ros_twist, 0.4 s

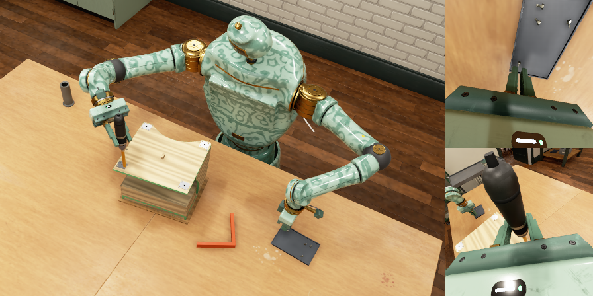R 668 -190 343, 45 78 -44, 87 -50 0, 31. L 489 340 32, -1 -4 -100, 100 -8 -1, 7. Camera 1436 442 1442, -61 -24 -75, -45 89 8

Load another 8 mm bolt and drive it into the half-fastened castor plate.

right_twist: {linear: {x: -0.001, y: 0.003, z: -0.008}, angular: {x: 0.00, y: 0.00, z: 0.00}}
right_gripper: {position: 0.022}
left_twist: {linear: {x: 0.000, y: 0.000, z: 0.000}, angular: {x: 0.00, y: 0.00, z: 0.00}}
left_gripper: {position: 0.009}
